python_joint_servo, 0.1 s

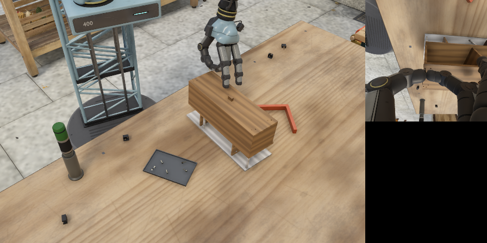R joints -40 28 -3 117 -19 42 38, 528 280 942, 6 -25 -97, 97 24 0, 0, tips 0 -12 158, 30 107 170, 0 9 161, -30 106 170. Torso joints 505. Base. Camera 1377 -184 1638, -65 28 -71, 39 92 0
arm.servo_j([-0.699, 0.491, -0.047, 2.049, -0.328, 0.734, 0.671])
arm.gripper.move(0.000)
arm.move_thumb(0.000, -0.012, 0.158)
arm.move_index(0.030, 0.107, 0.170)
arm.move_middle(0.000, 0.009, 0.161)
arm.move_ring(-0.030, 0.106, 0.170)
torso.move(0.505)
base.move(0.000, 0.000, 0.000)

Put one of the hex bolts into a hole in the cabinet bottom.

arm.servo_j([-0.700, 0.494, -0.048, 2.050, -0.329, 0.729, 0.674])
arm.move_thumb(0.000, -0.010, 0.156)
arm.move_index(0.030, 0.106, 0.170)
arm.move_middle(0.000, 0.004, 0.158)
arm.move_ring(-0.030, 0.107, 0.170)
